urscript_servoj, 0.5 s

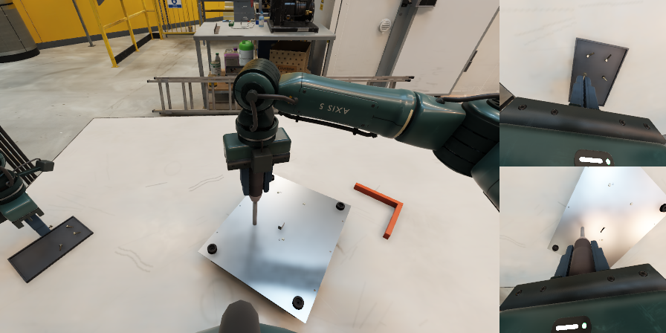R joints 89 19 -83 94 -91 97 65, 443 -26 179, 0 0 -100, 18 -98 0, 30. L joints 78 72 -93 82 -92 75 -26, 453 482 45, 0 0 -100, -61 -79 -1, 2. Torso joints 339. Base. Camera 113 -3 516, 76 -3 -65, -3 -100 0
servoj([1.5520, 0.3240, -1.4440, 1.6441, -1.5797, 1.6947, 1.1369]) # right
rq_move(185) # right
servoj([1.3635, 1.2514, -1.6232, 1.4375, -1.6067, 1.3156, -0.4584]) # left
rq_move(251) # left
set_torso([0.339])
set_base([0.000, 0.000, 0.0000])

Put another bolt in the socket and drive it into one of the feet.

servoj([1.5439, 0.3250, -1.4490, 1.6425, -1.5842, 1.6874, 1.1343]) # right
rq_move(252) # right
servoj([1.3707, 1.2504, -1.6179, 1.4359, -1.6043, 1.3300, -0.4600]) # left
rq_move(255) # left
